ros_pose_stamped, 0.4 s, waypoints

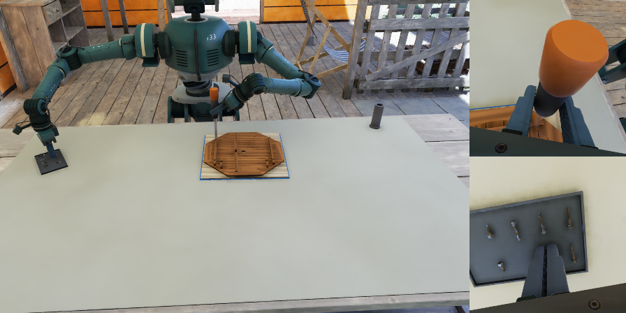R 375 -588 15, 0 1 -100, -82 -57 0, 2. L 324 67 161, -27 -74 -61, -94 34 0, 29. Base. Camera 1610 95 793, -83 3 -55, 5 100 -1
right_pose: {position: {x: 0.3748, y: -0.5882, z: 0.0151}, orientation: {x: -0.886, y: 0.463, z: 0.003, w: 0.003}}
right_gripper: {position: 0.0017}
left_pose: {position: {x: 0.3242, y: 0.0674, z: 0.1606}, orientation: {x: 0.514, y: -0.737, z: 0.253, w: 0.360}}
left_gripper: {position: 0.0293}
base: {forward: 0.0000, left: 0.0000, turn_left: 0.000}

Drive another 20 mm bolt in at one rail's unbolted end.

right_pose: {position: {x: 0.3747, y: -0.5882, z: 0.0151}, orientation: {x: -0.886, y: 0.463, z: 0.003, w: 0.003}}
right_gripper: {position: 0.0000}
left_pose: {position: {x: 0.3242, y: 0.0675, z: 0.1595}, orientation: {x: 0.518, y: -0.734, z: 0.255, w: 0.359}}
left_gripper: {position: 0.0001}
base: {forward: 0.0000, left: -0.0004, turn_left: 0.000}
